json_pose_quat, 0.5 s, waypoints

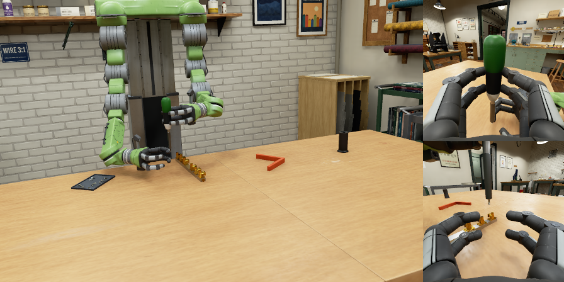R 606 -110 838, 65 76 0, 76 -65 0, 40, tips 18 -28 130, 18 28 131, -18 28 131, -18 -28 131. L 606 -95 995, 45 -89 0, -89 -45 0, 22, tips 18 19 145, 18 -19 145, -18 -19 145, -18 19 145. Base. Camera 1921 -415 1242, -91 34 -25, 36 93 -5
{"right": {"position": [0.606, -0.110, 0.838], "rotation": [0.299, -0.641, -0.296, -0.642], "gripper": 0.040, "thumb": [0.018, -0.028, 0.130], "index": [0.018, 0.028, 0.131], "middle": [-0.018, 0.028, 0.131], "ring": [-0.018, -0.028, 0.131]}, "left": {"position": [0.606, -0.095, 0.995], "rotation": [0.369, 0.602, -0.373, 0.602], "gripper": 0.022, "thumb": [0.018, 0.019, 0.145], "index": [0.018, -0.019, 0.145], "middle": [-0.018, -0.019, 0.145], "ring": [-0.018, 0.019, 0.145]}, "base": [0.000, 0.000, 0.000]}

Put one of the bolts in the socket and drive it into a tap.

{"right": {"position": [0.591, -0.132, 0.835], "rotation": [0.243, -0.630, -0.374, -0.636], "gripper": 0.020, "thumb": [0.018, -0.016, 0.126], "index": [0.018, 0.014, 0.124], "middle": [-0.018, 0.013, 0.125], "ring": [-0.018, -0.013, 0.125]}, "left": {"position": [0.537, -0.068, 0.988], "rotation": [0.417, 0.554, -0.441, 0.570], "gripper": 0.007, "thumb": [0.018, -0.011, 0.130], "index": [0.018, 0.026, 0.115], "middle": [-0.019, 0.025, 0.116], "ring": [-0.019, -0.024, 0.119]}}
